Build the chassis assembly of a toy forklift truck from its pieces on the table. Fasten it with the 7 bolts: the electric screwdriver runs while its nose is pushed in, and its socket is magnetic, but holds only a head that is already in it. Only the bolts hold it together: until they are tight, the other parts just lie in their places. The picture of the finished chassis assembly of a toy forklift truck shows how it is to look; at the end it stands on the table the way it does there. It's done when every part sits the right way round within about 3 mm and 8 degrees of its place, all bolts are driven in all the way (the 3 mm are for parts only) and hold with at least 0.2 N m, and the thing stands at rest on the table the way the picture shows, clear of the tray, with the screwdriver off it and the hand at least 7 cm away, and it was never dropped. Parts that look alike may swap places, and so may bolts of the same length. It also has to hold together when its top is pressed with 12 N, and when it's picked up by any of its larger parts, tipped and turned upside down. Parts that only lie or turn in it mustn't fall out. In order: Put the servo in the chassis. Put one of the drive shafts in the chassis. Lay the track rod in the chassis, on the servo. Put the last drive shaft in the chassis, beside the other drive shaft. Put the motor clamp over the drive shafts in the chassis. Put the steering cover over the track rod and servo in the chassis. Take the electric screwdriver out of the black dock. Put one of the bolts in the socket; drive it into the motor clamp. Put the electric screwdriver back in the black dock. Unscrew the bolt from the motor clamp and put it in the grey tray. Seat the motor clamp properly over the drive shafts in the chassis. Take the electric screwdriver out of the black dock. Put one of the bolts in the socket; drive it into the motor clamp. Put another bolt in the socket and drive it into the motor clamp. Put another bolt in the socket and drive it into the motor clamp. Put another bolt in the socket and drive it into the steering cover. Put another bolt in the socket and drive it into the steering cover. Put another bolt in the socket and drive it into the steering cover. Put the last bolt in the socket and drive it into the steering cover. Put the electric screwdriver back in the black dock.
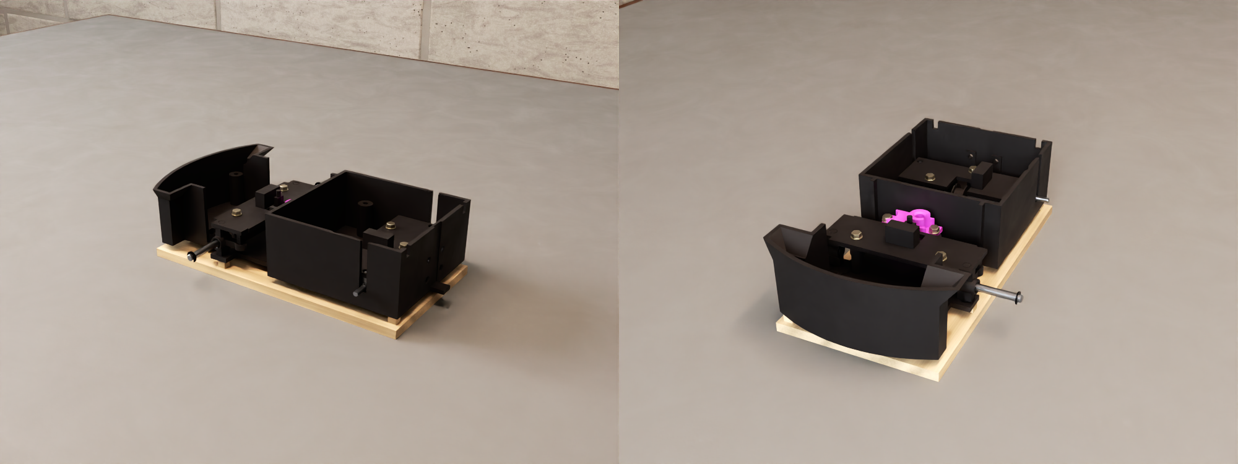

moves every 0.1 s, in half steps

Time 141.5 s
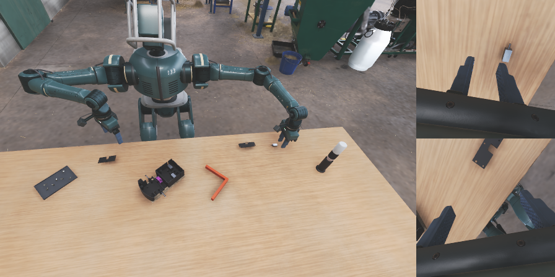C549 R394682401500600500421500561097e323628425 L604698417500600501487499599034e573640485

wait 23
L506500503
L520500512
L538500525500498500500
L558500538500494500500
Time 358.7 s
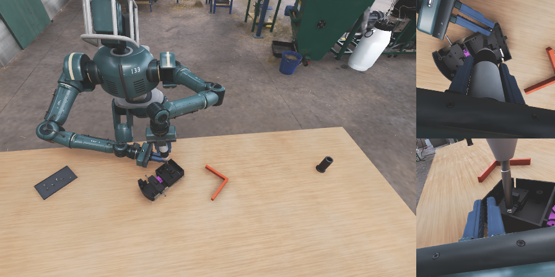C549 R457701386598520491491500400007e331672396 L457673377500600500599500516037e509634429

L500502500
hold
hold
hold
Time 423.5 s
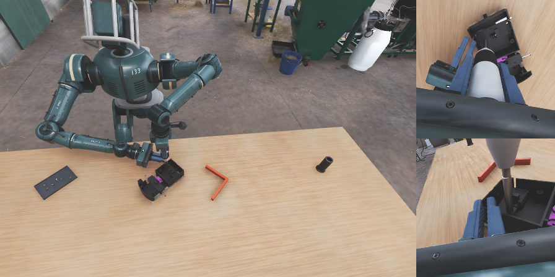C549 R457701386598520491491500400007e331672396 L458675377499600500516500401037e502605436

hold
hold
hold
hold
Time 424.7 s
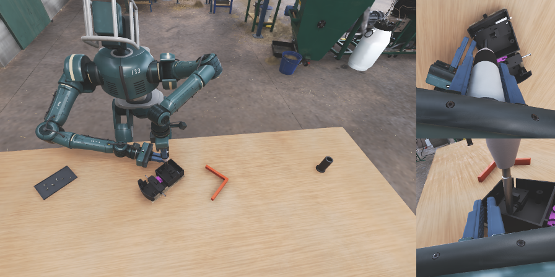C549 R457701386598520491491500400007e331672396 L458675377499600500516500401037e502605436

hold
hold
hold
L502498499
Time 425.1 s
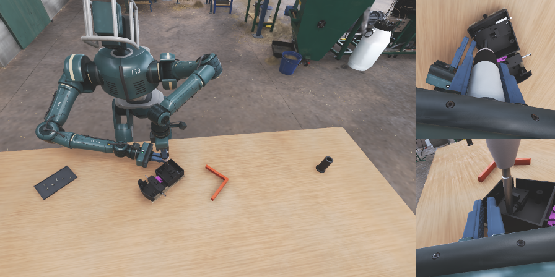C549 R457701386598520491491500400007e331672396 L458675377499600500516500401037e502605436

hold
L501496497
hold
hold
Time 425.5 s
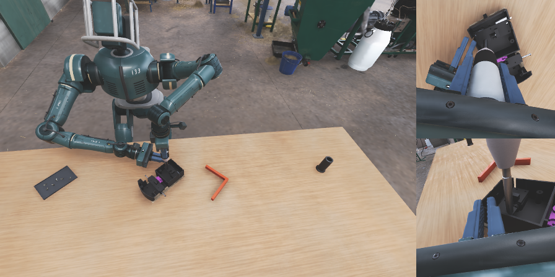C549 R457701386598520491491500400007e331672396 L458675377499600501516501401037e502605436

hold
hold
hold
hold
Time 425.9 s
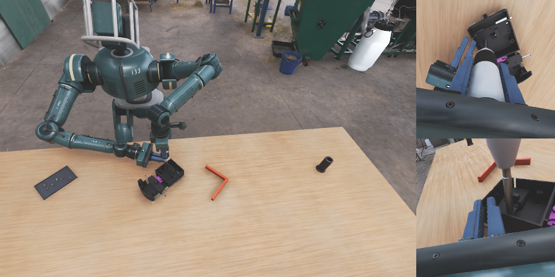C549 R457701386598520491491500400007e331672396 L458675377500600501516501401037e502605436

hold
hold
hold
hold
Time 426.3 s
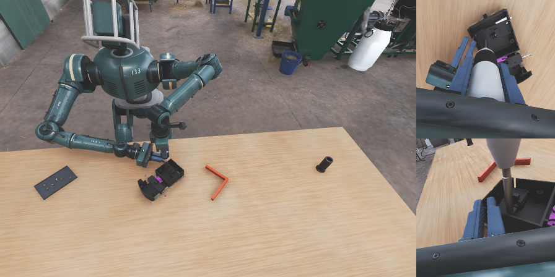C549 R457701386598520491491500400007e331672396 L458675377499600501516501401037e502605436

L502492499
L502490499499504498500
L502490499499526498500
L500496500500552500500
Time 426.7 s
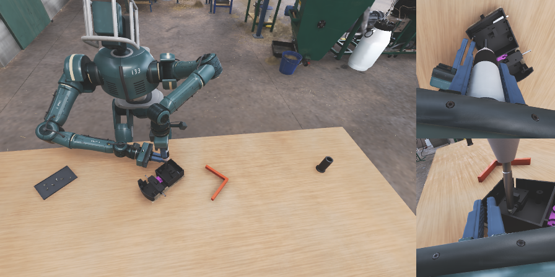C549 R457701386598520491491500400007e331672396 L458673377500600500508500400037e502605436

L500500500500578500500
L499500498500596500500
L497498499500604500500e506516495
L499498498500606500500
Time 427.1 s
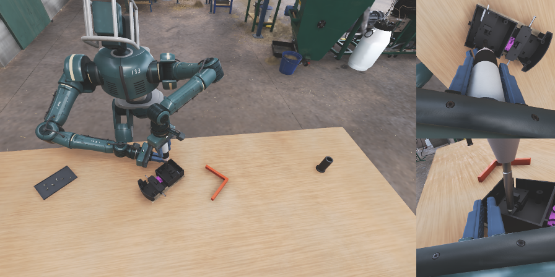C549 R457701386598520491491500400007e331672396 L458673376500600500437500423037e504609435

L499500498500606500500
L499500498500606500500
L497498499500606500500e504512498
L497498499500606500500
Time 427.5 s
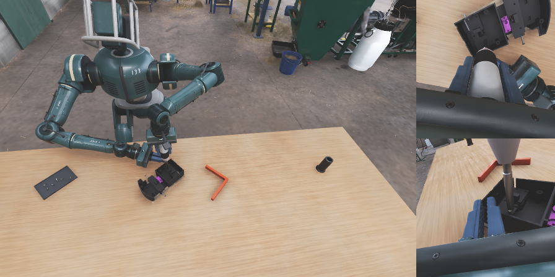C549 R457701386598520491491500400007e331672396 L458674376500600500400500491037e505612434

L497498499500606500500
L500498500500604500500
L499498503500606500500e505512497
L498498501500606500500
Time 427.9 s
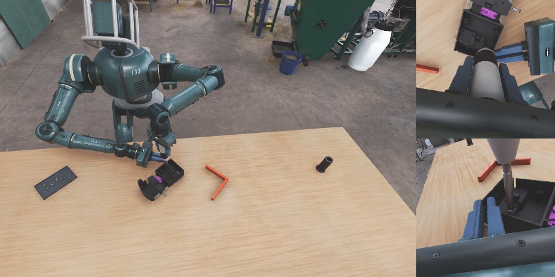C549 R457701386598520491491500400007e331672396 L458674376500600500418500557037e506616433

L498498501500606500500
L501498502500606500500e504512498
L501498502500606500500
L500498500502606499500
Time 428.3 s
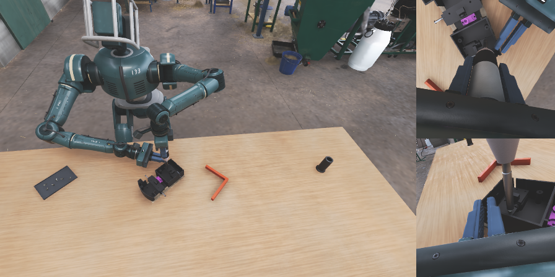C549 R457701386598520491491500400007e331672396 L457674377499600500483500598037e507619433

L501498502502606499500e501510497
L501498502500606500500
L501498502500606500500
L500500500500606500500e502508499
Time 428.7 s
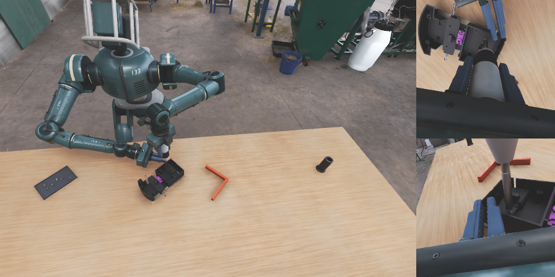C549 R457701386598520491491500400007e331672396 L457674377500600500566500575037e508622432

L500500500500604500500
L503498501500606500500
L503498501500606500500
L502498499502602499500e501506497
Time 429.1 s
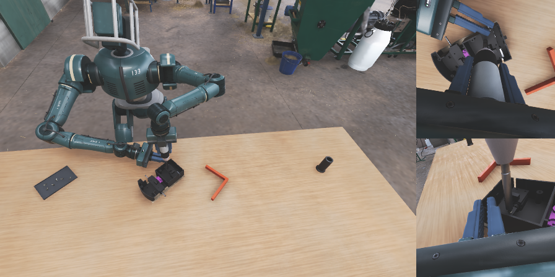C549 R457701386598520491491500400007e331672395 L458674377500600500600500506037e509624432

L501498497502588499500
L499498498500568500500
L500498500500538500500
L500498500500514500500
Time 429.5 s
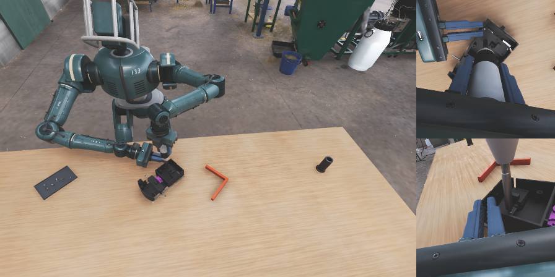C549 R457701386598520491491500400007e331672396 L458674377500600501594500465037e509625432

L500498500
hold
hold
hold
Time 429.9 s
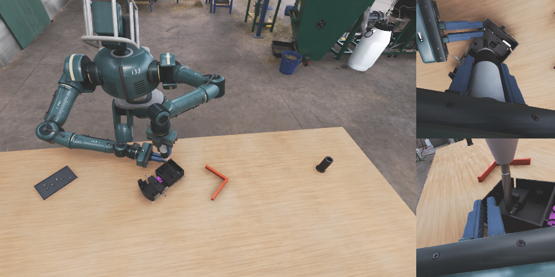C549 R457701386598520491491500400007e331672396 L458674377500600501594500465037e509625432

L502500499
L502502499
L500504500
L500504500500496500500
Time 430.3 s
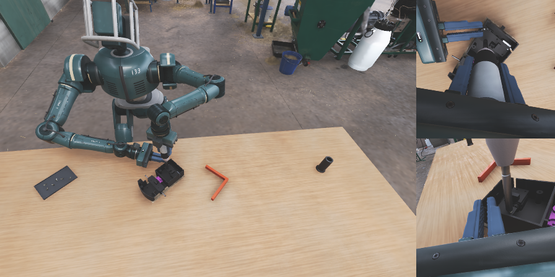C549 R457701386598520491491500400007e331672396 L458674377500600500594500465037e509626432

L500502500500480500500
L499502498500458500500
L499502498500438500500e498490501
L499502498500422500500
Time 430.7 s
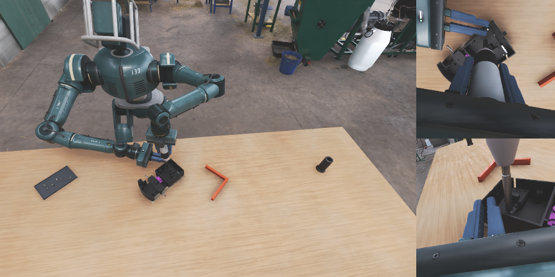C549 R457701386598520491491500400007e331672396 L458674377500600501600500493037e508625432

L498502501500414500500
L497502499500408500500
L499504498500406500500e499490503
L499504498500410500500
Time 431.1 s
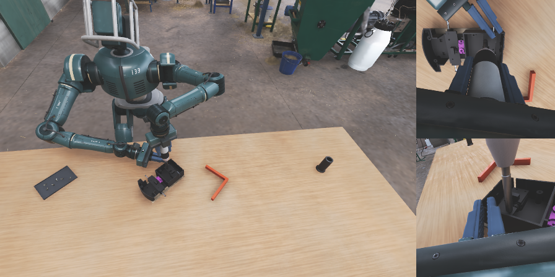C549 R457701386598520491491500400007e331672396 L457675377500600501577500563037e508623432

L499504498500420500500
L500502500500426500500
L499500498500416500500e496488502
L501500497500402500500
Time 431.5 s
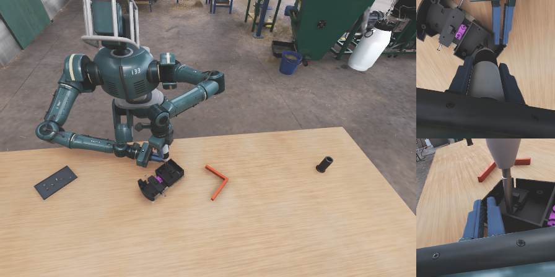C549 R457701386598520491491500400007e331672396 L457675377500600501527500596037e508621432

L501500497500396500500
L501500497500394500500e495486503
L501500497500394500500
L499500498500394500500
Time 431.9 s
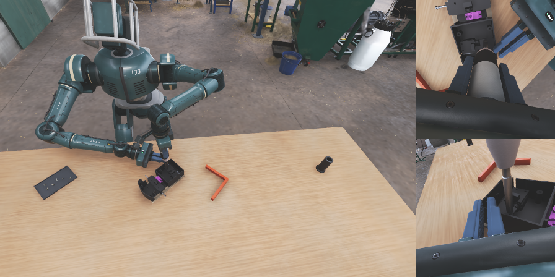C549 R457701386598520491491500400007e331672395 L457675376499600501458499591037e507619433

L501500497500396500500
L501500497500394500500e495482503
L501500497500394500500
L502500499499394498500
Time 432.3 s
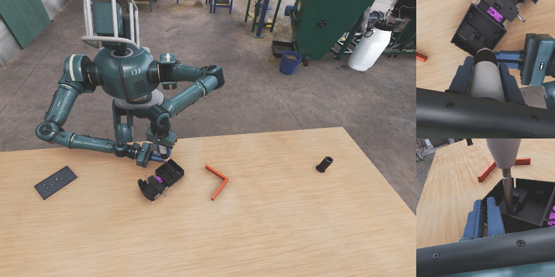C549 R457701386598520491491500400007e331672395 L458675376499600501403499525037e506615433

L502500499499394498500
L504500498499392498500e496482505
L504500498499394498500
L504500498499396498500
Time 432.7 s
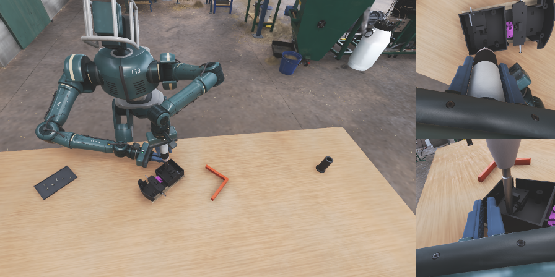C549 R457701386598520491491500400007e331672396 L458675377499600501410500457037e505612434

L504500500499394498500e492480506
L504500500499394498500
L502500499499394498500
L502498499499398498500
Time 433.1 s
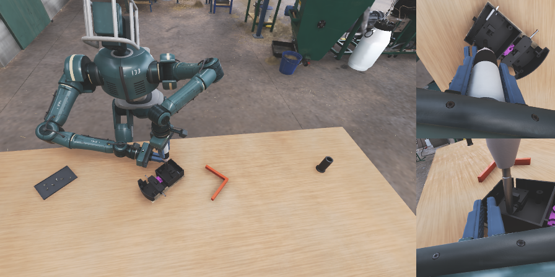C549 R457701386598520491491500400007e331672395 L458675377499600500476500403037e504609435

L502498499499414498500
L502498499499434498500
L502498499498464496500e491484500
hold
